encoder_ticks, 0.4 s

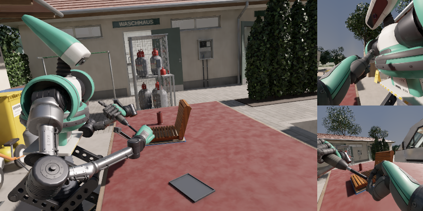R joints 16 57 -38 122 138 -25 -49, 375 -17 105, -16 86 -48, 73 43 53, 0, tips 18 41 106, 19 53 108, 6 45 63, -10 43 56, -22 42 51. L joints 4 22 -14 127 124 -94 -32, 197 35 202, -77 -53 -36, -9 64 -77, 0, tips 66 -95 79, 22 -43 75, 5 -38 74, -11 -35 72, -28 -42 75. Torso joints 198. Base. Camera 358 -1040 481, 12 97 -22, 99 -14 -9
2228,2696,1621,3433,3619,1759,1486,0,18,41,106,19,53,108,6,45,63,-10,43,56,-22,42,51,2098,2293,1893,3491,3462,977,1685,0,66,-95,79,22,-43,75,5,-38,74,-11,-35,72,-28,-42,75,198,0,0,2048

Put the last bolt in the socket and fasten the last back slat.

2220,2707,1616,3448,3617,1787,1502,0,22,59,94,22,37,96,6,44,63,-10,43,56,-21,41,51,2102,2292,1891,3490,3463,975,1685,0,65,-95,79,22,-43,72,5,-40,70,-11,-37,68,-29,-42,74,198,0,0,2048
